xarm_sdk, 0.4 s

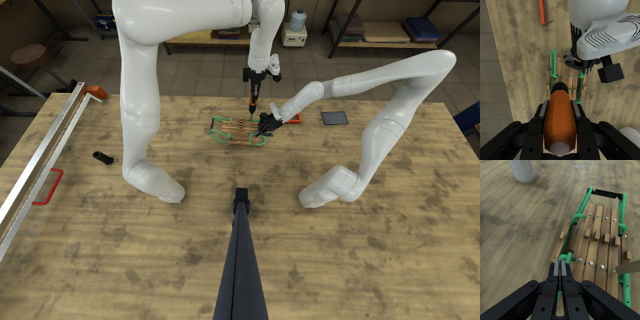R 366 -74 102, -21 68 -70, 96 29 0, 1. L 449 -40 271, 0 3 -100, -100 0 0, 33. Camera -101 2 803, 41 1 -91, 3 -100 0
right.set_servo_cartesian([366.3, -73.9, 102.5, 179.6, -45.3, 107.4])
right.set_gripper_position(14)
left.set_servo_cartesian([448.9, -40.4, 270.7, 180.0, 1.7, -90.0])
left.set_gripper_position(329)

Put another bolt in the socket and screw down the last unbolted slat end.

right.set_servo_cartesian([367.7, -74.8, 99.5, 179.8, -45.0, 107.1])
right.set_gripper_position(60)
left.set_servo_cartesian([447.8, -40.4, 270.1, 180.0, 1.7, -90.0])
left.set_gripper_position(230)
